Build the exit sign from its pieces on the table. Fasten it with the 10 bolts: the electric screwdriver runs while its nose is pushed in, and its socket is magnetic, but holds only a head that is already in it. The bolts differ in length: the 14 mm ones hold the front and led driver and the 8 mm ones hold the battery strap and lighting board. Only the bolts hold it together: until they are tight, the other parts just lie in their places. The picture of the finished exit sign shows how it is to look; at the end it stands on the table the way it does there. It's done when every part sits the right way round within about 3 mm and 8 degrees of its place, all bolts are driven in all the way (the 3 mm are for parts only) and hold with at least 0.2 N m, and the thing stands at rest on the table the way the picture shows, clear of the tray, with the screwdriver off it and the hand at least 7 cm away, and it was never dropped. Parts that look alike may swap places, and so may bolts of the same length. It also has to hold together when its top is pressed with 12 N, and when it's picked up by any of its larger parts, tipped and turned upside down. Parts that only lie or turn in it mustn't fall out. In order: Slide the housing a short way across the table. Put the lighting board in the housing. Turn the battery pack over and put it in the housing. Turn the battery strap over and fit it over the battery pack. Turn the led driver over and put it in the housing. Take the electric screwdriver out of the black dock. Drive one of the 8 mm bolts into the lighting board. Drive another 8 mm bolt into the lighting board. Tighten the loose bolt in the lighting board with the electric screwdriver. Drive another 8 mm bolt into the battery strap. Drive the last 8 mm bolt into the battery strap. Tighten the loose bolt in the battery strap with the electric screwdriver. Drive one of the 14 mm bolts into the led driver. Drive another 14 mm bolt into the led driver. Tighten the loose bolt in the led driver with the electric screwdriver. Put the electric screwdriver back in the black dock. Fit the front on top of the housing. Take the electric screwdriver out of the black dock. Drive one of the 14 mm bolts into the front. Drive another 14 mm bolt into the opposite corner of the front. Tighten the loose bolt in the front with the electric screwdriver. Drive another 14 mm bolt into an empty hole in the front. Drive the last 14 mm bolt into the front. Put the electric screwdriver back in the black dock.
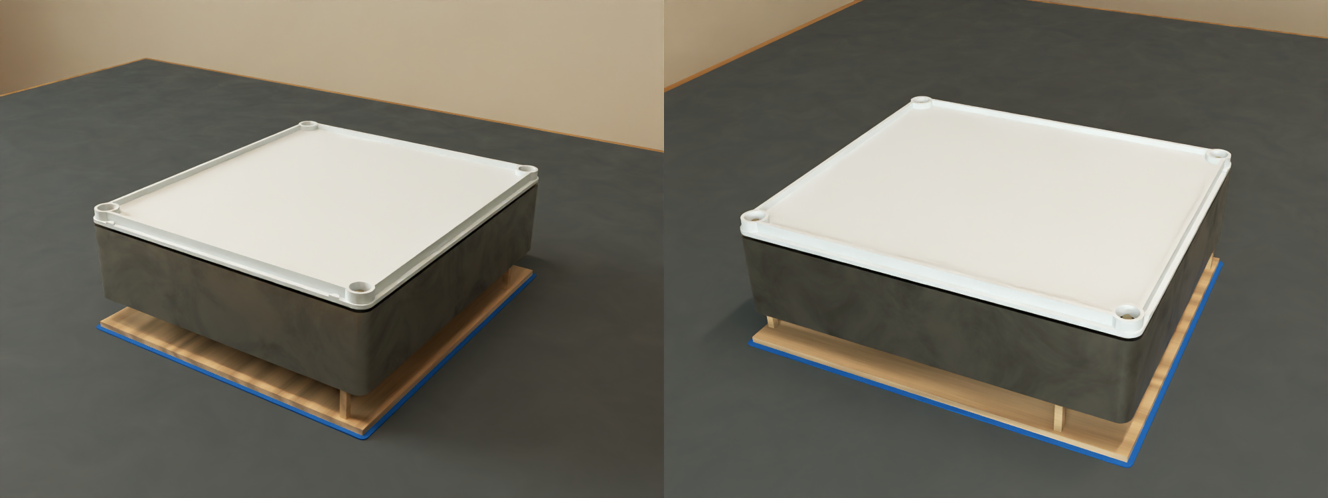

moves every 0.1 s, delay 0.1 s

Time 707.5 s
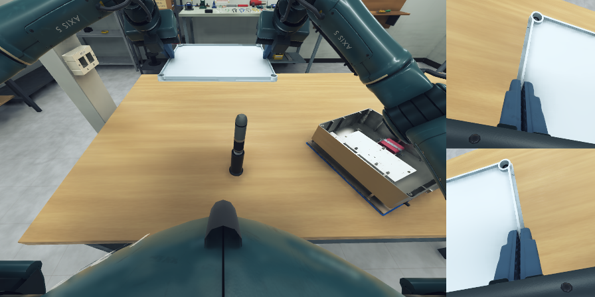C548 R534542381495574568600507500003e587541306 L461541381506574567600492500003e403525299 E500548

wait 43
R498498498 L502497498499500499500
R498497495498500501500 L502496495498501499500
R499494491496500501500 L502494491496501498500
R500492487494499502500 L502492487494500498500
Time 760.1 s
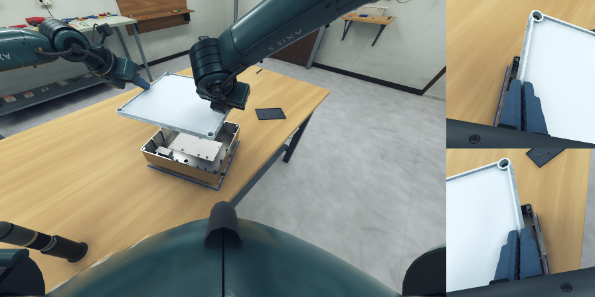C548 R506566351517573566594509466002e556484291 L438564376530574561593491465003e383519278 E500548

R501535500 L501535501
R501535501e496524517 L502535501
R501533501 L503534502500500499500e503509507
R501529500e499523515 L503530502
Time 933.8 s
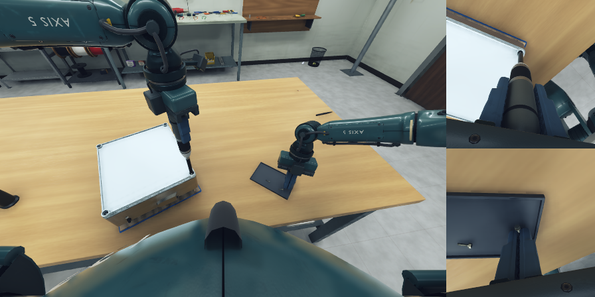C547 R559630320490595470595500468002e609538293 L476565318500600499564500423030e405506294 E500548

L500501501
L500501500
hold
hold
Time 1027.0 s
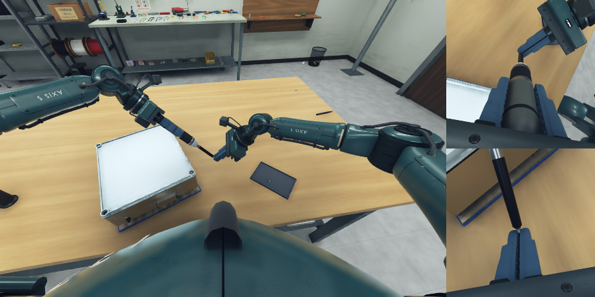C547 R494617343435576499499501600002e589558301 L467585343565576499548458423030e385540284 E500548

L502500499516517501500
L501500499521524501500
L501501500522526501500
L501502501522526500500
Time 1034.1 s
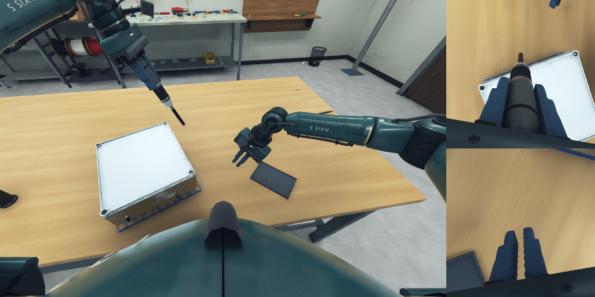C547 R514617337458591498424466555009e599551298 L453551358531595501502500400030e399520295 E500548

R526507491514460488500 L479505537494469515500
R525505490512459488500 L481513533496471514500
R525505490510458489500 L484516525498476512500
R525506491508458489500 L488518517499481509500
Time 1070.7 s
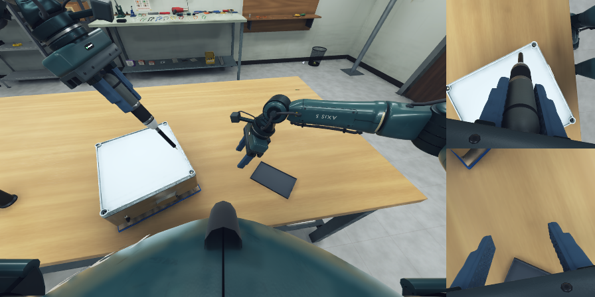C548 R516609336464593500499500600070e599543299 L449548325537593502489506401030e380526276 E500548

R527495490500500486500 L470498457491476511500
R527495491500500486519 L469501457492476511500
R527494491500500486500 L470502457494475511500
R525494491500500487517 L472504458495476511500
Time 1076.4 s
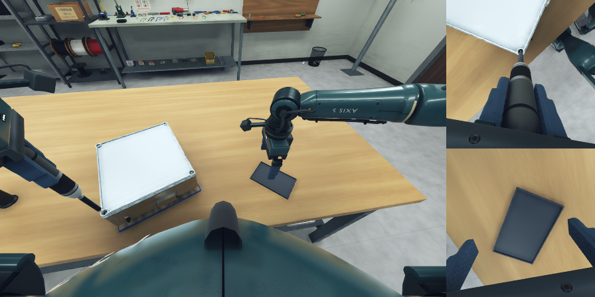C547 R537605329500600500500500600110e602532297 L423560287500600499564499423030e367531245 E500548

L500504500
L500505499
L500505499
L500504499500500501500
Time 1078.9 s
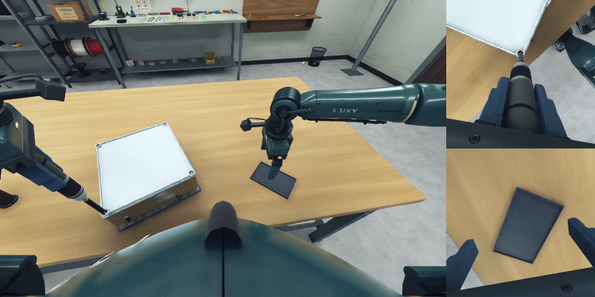C547 R537605329500600500500500600110e602532298 L424564288499600499564500423030e367532245 E500548

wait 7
L500499500
L499498500
L499497500
L499498500
L500501500
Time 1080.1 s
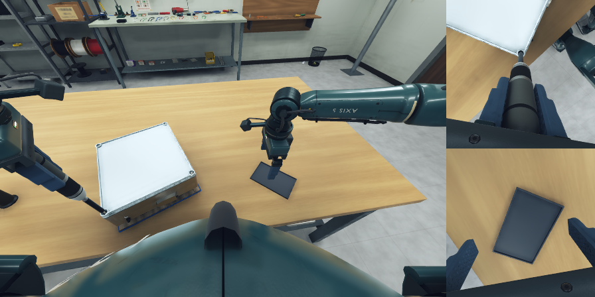C547 R537605329500600500500500600110e602532297 L424563287499600499564500423030e367532245 E500548

L500503500
hold
hold
hold
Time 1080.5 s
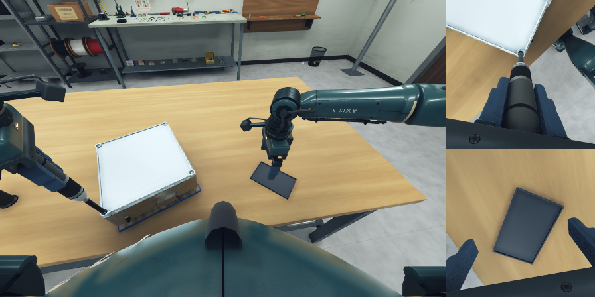C547 R537605329500600500500500600110e602532297 L424564287499600499564500423030e367532245 E500548

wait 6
L500501500
L500503500
L500504499
L500503499
hold
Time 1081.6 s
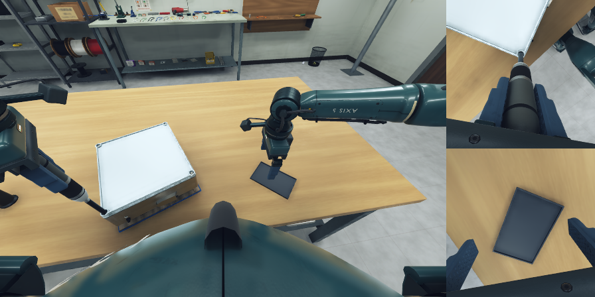C547 R537605329500600500500500600110e602532297 L424566287499600499564500423030e367532244 E500548

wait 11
L500500500
hold
hold
hold
hold
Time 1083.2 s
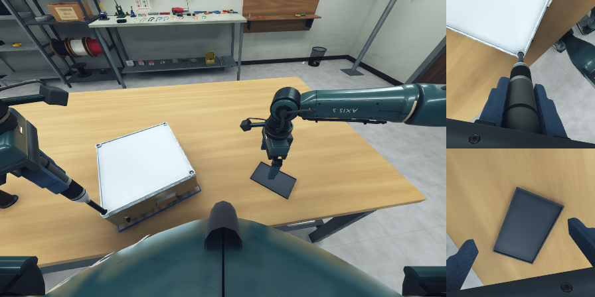C547 R537605329500600500500500600110e602532297 L424566287499600499564500423030e367532244 E500548

hold
hold
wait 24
L500502500
L501505500
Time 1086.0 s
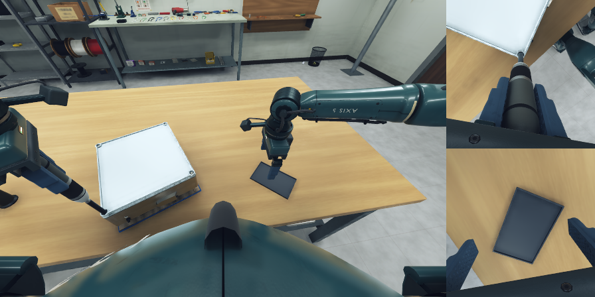C547 R537605329500600500500500600110e602532297 L424566287499600499564500423030e367532244 E500548

L501506500
L500505500
hold
hold
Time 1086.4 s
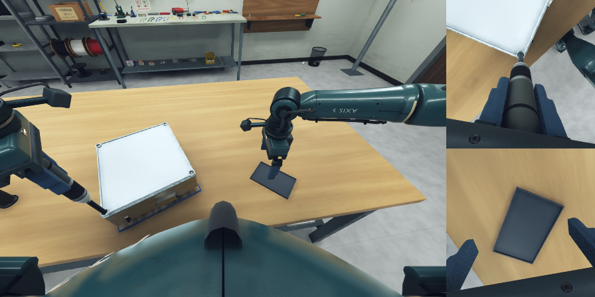C547 R537605329500600500500500600110e602532298 L424567287499600499564500423030e367533244 E500548

L500504500
hold
L499504500
L499504500
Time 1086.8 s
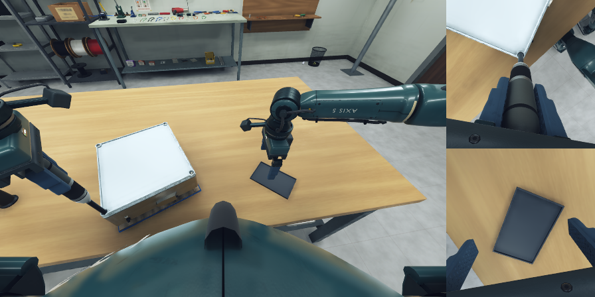C547 R537605329500600500500500600110e602532298 L424567287499600499564500423030e367533244 E500548

hold
L500504500
hold
L500504500
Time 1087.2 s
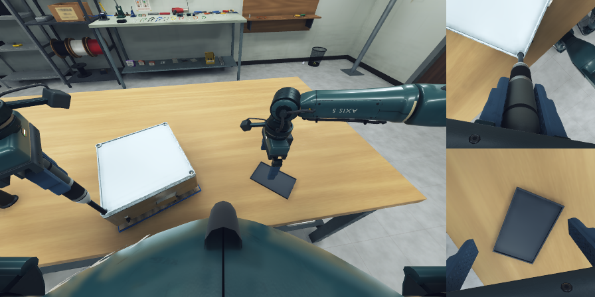C547 R537605329500600500500500600110e602532298 L424567287499600499564500423030e367533244 E500548

L499504500
hold
hold
hold
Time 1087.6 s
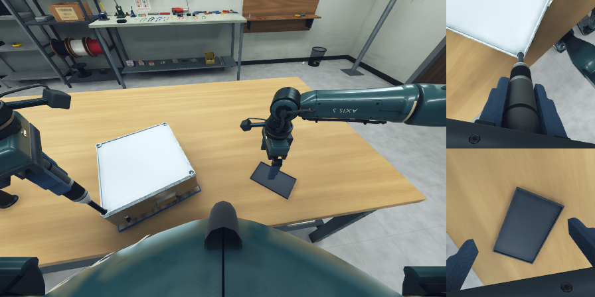C547 R537605329500600500500500600110e602532298 L424567287500600499564500423030e367533244 E500548

hold
hold
L500504500
hold
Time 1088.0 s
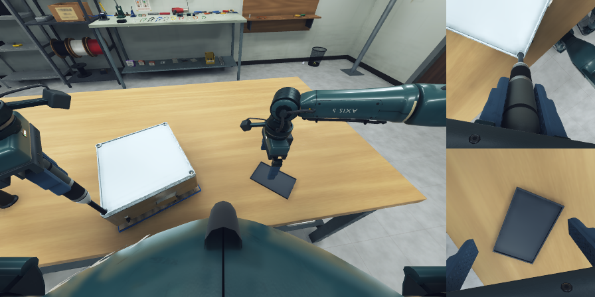C547 R537605329500600500500500600110e602532298 L424567287500600499564500423030e367533244 E500548

L500504500
hold
L500505500
hold
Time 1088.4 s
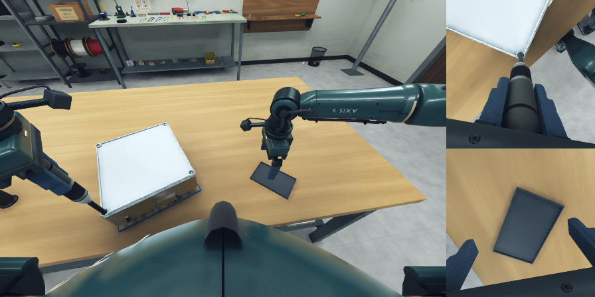C547 R537605329500600500500500600110e602532298 L424568287499600499564500423030e367533244 E500548

hold
hold
L499505500
hold
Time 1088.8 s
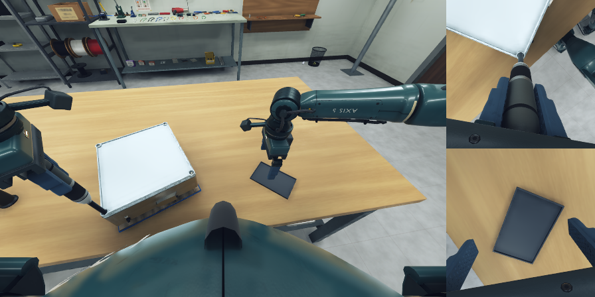C547 R537605329500600500500500600110e602532298 L424568288499600499564500423030e367533244 E500548

L500505501
hold
hold
hold
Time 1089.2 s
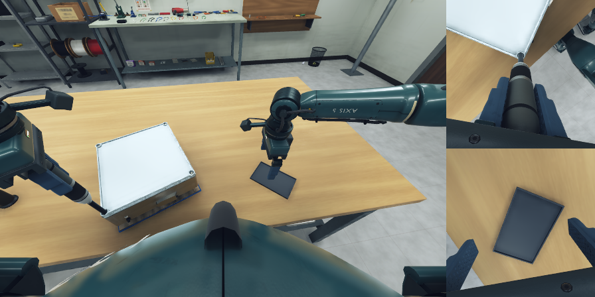C547 R537605329500600500500500600110e602532298 L424568288499600499564500423030e367533244 E500548

hold
L500504500
hold
hold
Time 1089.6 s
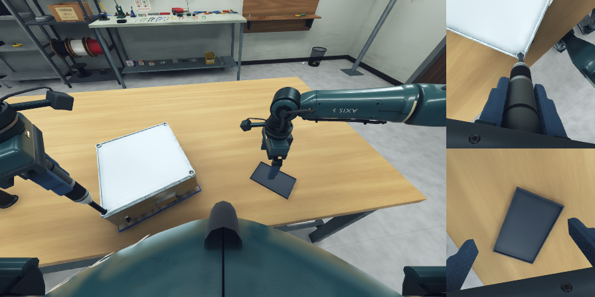C547 R537605329500600500500500600110e602532298 L424568288499600499564500423030e367533244 E500548

hold
hold
hold
hold
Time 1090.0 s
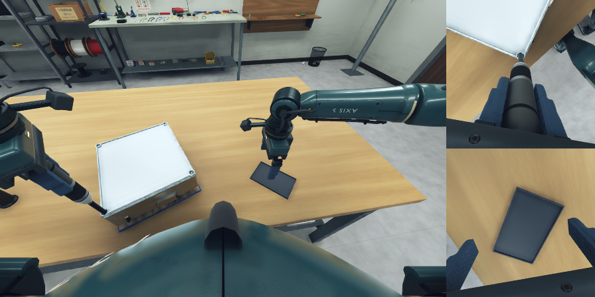C547 R537605329500600500500500600110e602532298 L424568288499600499565500424030e367533244 E500548

hold
hold
hold
hold
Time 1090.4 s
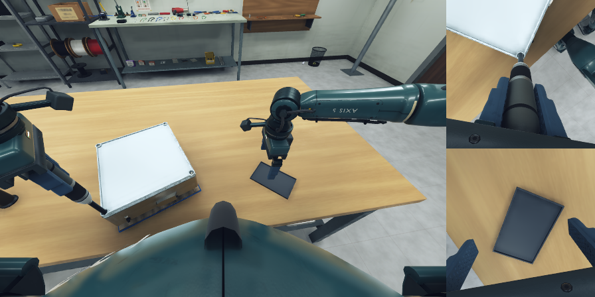C547 R537605329500600500500500600110e602532298 L424568288499600499564500423030e367533244 E500548

hold
hold
hold
hold
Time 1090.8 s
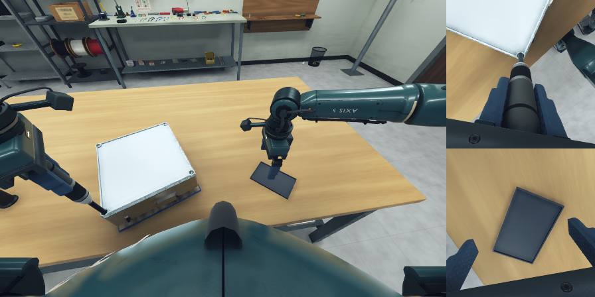C547 R537605329500600500500500600110e602532298 L424568288499600499564500423030e367533244 E500548

hold
hold
hold
hold
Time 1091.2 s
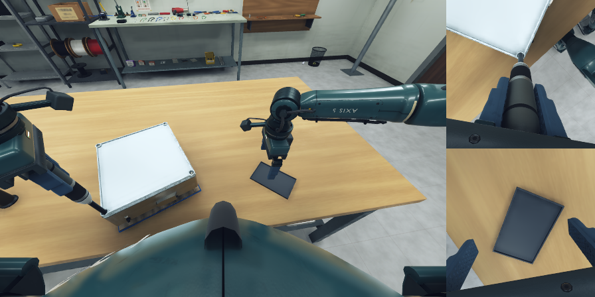C547 R537605329500600500500500600110e602532298 L424568288499600499564500423030e367533244 E500548

hold
hold
hold
hold
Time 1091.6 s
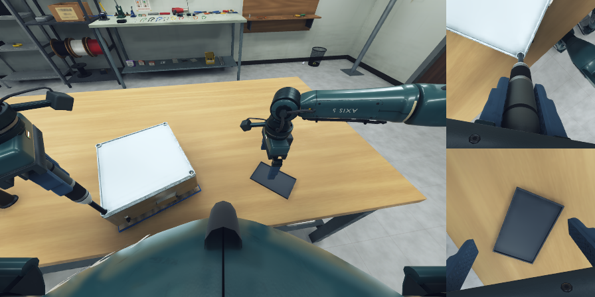C547 R537605329500600500500500600110e602532298 L424568288499600499564500423030e367533244 E500548

hold
hold
hold
hold
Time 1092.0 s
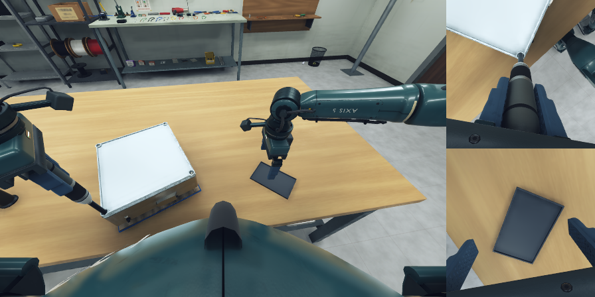C547 R537605329500600500500500600110e602532298 L424568288499600499564500423030e367533244 E500548

hold
hold
hold
hold
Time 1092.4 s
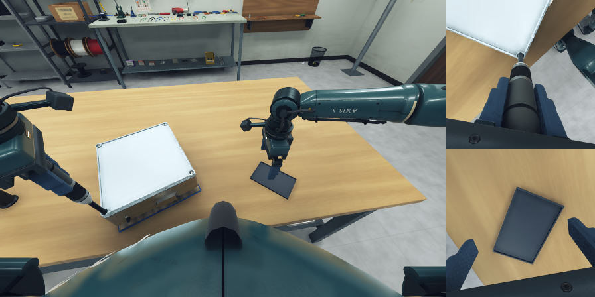C547 R537605329500600500500500600110e602532298 L424568288499600499564500423030e367533244 E500548

hold
hold
L500501500
L500498501
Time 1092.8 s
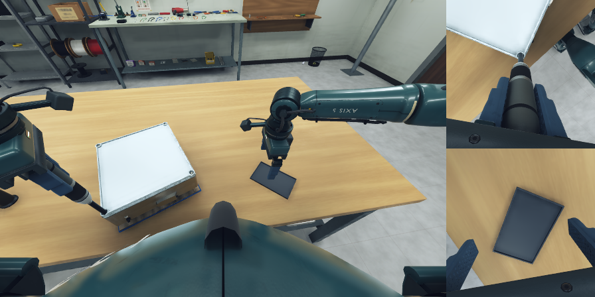C547 R537605329500600500500500600110e602532298 L424568288499600499564500423030e367533244 E500548

L500494501
L498489501500499500500
L492483501500497500500
L485481502500494500500
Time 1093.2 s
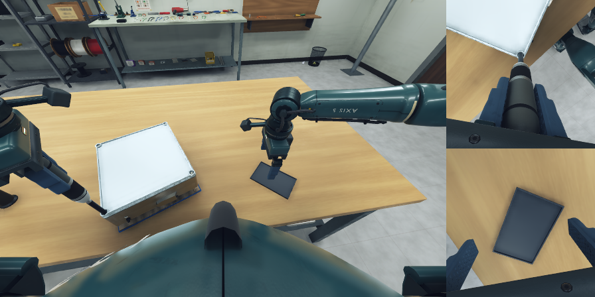C548 R537605329500600499500501600110e603532297 L424566288499600499565499424030e367532244 E500548

L476484504501490500500
L467488505501487500500
L457493506500483500500
L450499507500480500500e499512477
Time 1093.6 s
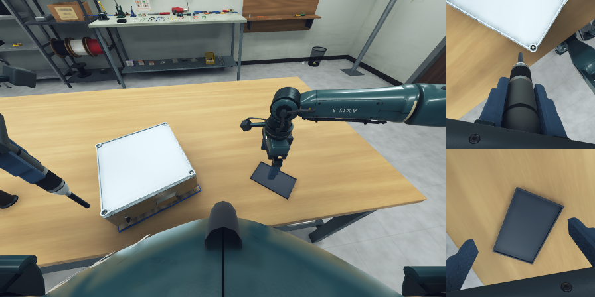C548 R537605329500600500500500600110e602532297 L414559289500600500574500433030e366533239 E500548

L448503509500479500500
L448503510500479501500
L447502509500478501500
L446502508500478501500
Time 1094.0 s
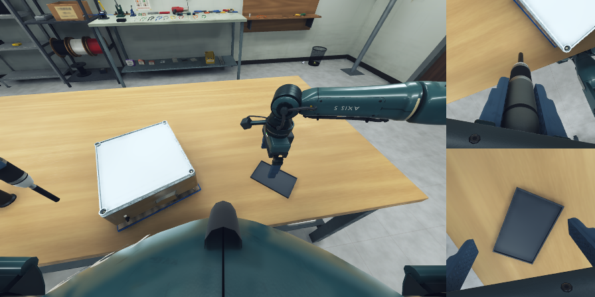C548 R537603329500600500500500600110e603531297 L393558293500600499591499458030e366535231 E500548

L446501509500478501500
L448501510500478501500
L449501511501479501500
L449500512501479501500
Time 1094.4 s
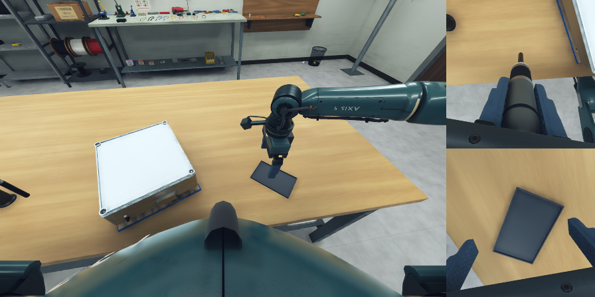C547 R537603329500600500500500600110e603531297 L370559296501600499599499489030e366536229 E500548

L448499511500478500500
L448500510500478500500
L449501509500479501500
L451500509500479502500e501493523
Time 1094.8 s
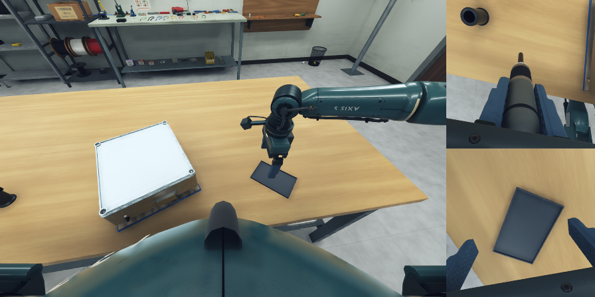C548 R537603329500600500500500600110e603531297 L348560300502600499598498520030e366534234 E500548

L452500510500479501500
L453501510500480501500
L460502510500483501500e507489535
L468500510500487501500
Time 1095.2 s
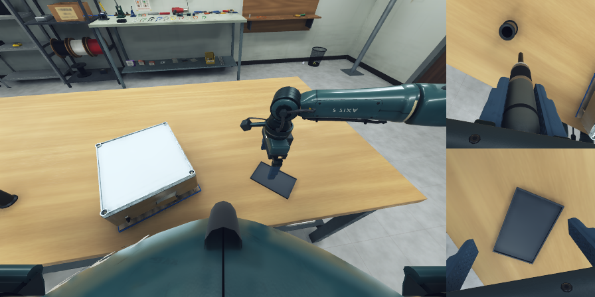C547 R537604329500600500500500600110e603532297 L328562304502600499588499548030e367533247 E500548

L478499507500491502500
L486500504500494502500
hold
hold
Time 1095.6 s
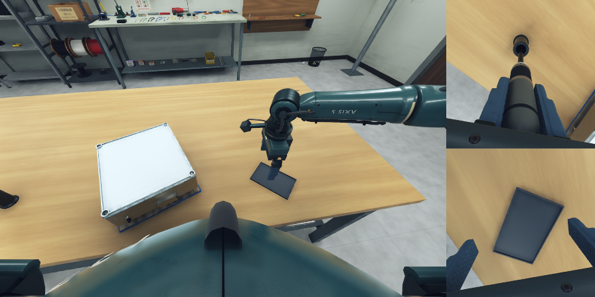C548 R537606329500600499500501600110e602533297 L318563306501600499579500561030e370530258 E500548

L500498502500500500500
hold
L501499501
hold
